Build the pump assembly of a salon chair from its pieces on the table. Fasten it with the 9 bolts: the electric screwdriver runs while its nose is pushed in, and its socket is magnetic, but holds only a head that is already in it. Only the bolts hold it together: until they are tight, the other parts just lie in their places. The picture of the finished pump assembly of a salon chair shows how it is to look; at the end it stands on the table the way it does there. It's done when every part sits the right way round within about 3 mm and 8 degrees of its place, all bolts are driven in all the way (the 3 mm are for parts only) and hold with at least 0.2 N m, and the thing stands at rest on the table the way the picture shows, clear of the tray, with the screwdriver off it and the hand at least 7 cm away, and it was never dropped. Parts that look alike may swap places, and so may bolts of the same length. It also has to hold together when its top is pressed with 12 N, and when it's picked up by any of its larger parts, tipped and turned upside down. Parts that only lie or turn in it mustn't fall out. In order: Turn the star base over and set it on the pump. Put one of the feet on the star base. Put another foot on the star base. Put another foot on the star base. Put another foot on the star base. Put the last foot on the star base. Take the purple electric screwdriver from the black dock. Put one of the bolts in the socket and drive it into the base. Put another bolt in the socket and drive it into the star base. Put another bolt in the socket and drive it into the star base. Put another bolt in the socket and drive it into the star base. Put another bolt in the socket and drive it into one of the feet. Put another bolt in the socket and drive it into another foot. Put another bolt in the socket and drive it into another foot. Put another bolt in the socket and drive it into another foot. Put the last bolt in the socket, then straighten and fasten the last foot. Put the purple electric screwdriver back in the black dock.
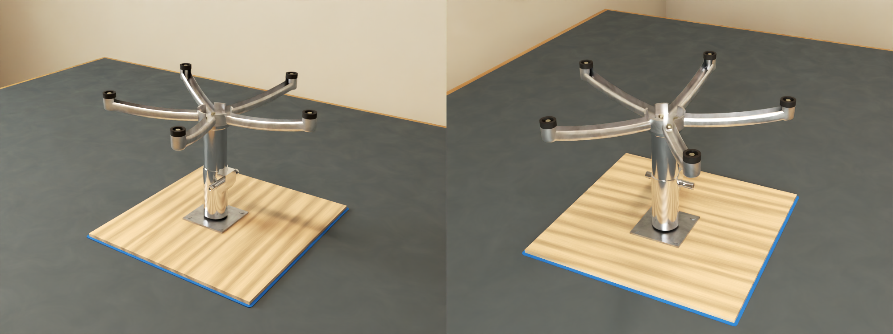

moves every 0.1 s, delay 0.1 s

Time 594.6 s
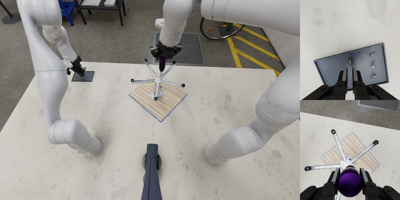C560 R517620377494593537599501514036e582529300 L381694417500600499404500527008e413562370

hold
hold
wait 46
R500503500
R500508500
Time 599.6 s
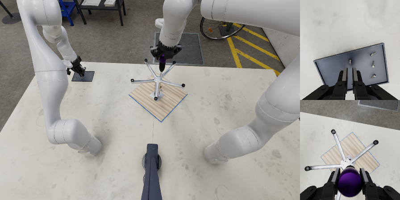C560 R517620377494593537599501514036e582529300 L381694417500600499404500527008e413562370

R500509500
hold
hold
R501507499
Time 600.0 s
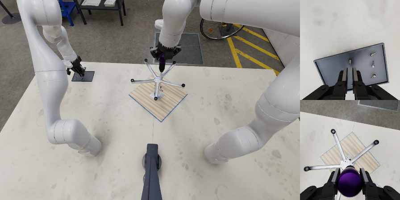C560 R517621377494593537599501514036e581529300 L381694417500600499404500527008e413562370

hold
hold
hold
hold
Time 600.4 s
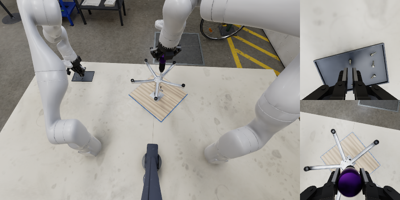C560 R517621377494593537599501514036e582529300 L381694417500600499404500527008e413562370

hold
R501507500
hold
L500501500
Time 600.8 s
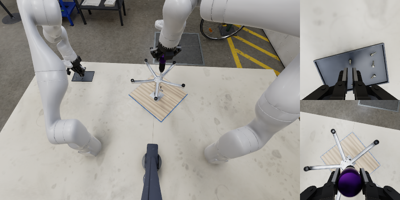C560 R517622377494593537599501514036e582529300 L381694417500600499404500527008e413562370

L500503499
L500506498
L499508498
L499509499
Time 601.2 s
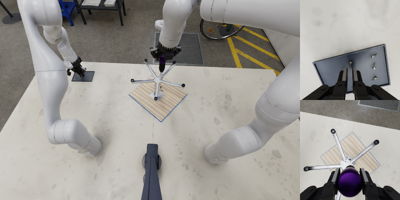C560 R517622377494593537599501514036e582529300 L381696417500600499404500528008e413562371

R500507500 L500509498
L500507499
L500504500
R501506499 L500503500
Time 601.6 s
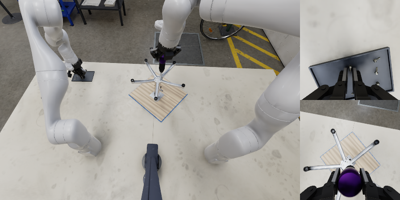C560 R516622377494593537599501514036e581529301 L380699416500600499404500527008e412564372

hold
R501507500 L500503500500500500495
R501507500
hold
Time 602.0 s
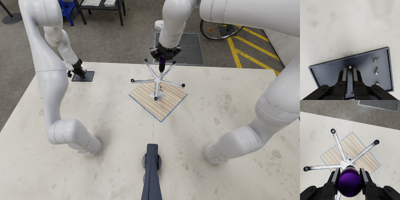C560 R516622377494593537599501514036e581529300 L380699416500600500404500527008e412564372

hold
hold
R501507500
hold
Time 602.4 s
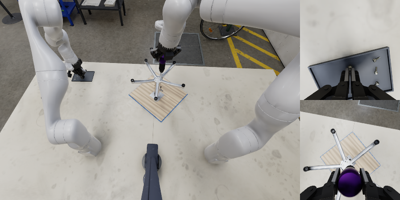C560 R517622377494593537599501514036e581529300 L380699417500600500404500527002e412564372

hold
R501507499
hold
hold
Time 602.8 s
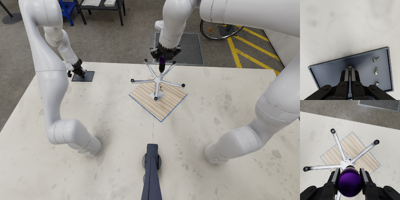C560 R517622377494593537599501514036e581529300 L380699417500600500404500527002e412564372

R500507500
hold
hold
hold
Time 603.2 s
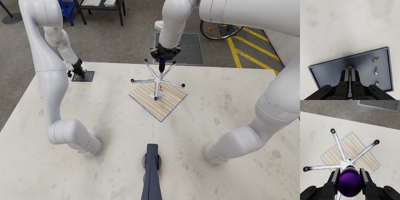C560 R516622377494593537599501514036e581529301 L380699417500600500404500527002e412564372

hold
hold
hold
hold
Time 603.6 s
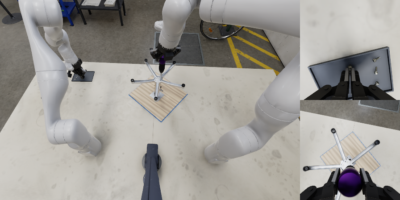C560 R516622377494593537599501514036e581529301 L380699417500600500404500527002e412564372

R501507500
hold
hold
hold
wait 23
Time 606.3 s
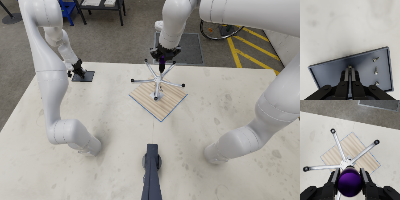C560 R516622377494593537599501514036e581529301 L380699417500600500404500527002e412564372

hold
hold
hold
hold
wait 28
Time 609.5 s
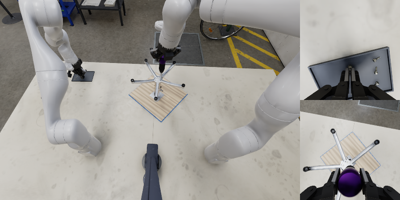C560 R516622377494593537599501514036e581529301 L380699417500600500404500527002e412564372

hold
hold
hold
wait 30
L501502499
